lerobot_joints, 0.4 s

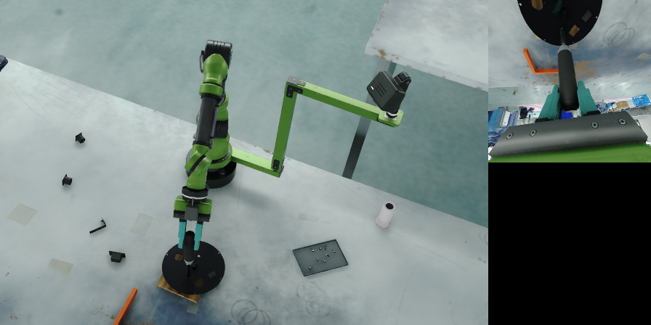R joints -24 2 -10 119 -3 26 -11, 432 118 972, 57 17 -81, -28 96 0, 31. Camera 1297 494 2383, -64 -19 -75, -37 92 9
{"j1.pos": -24.4, "j2.pos": 2.2, "j3.pos": -9.7, "j4.pos": 119.1, "j5.pos": -3.1, "j6.pos": 26.1, "j7.pos": -11.0, "grip.pos": 33}

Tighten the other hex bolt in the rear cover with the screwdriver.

{"j1.pos": -24.2, "j2.pos": 3.0, "j3.pos": -9.7, "j4.pos": 120.1, "j5.pos": -2.3, "j6.pos": 24.3, "j7.pos": -10.8, "grip.pos": 0}
